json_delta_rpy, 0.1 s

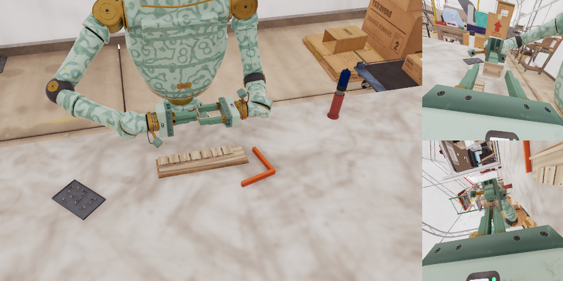R 439 -13 935, -1 100 0, 0 0 -100, 7. L 438 13 933, 0 -100 0, -100 0 -2, 58. Base. Camera 1365 -165 1711, -71 16 -69, 22 98 0

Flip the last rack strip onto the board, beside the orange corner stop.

{"right": {"grip": 0.00}, "left": {"grip": 0.16}}
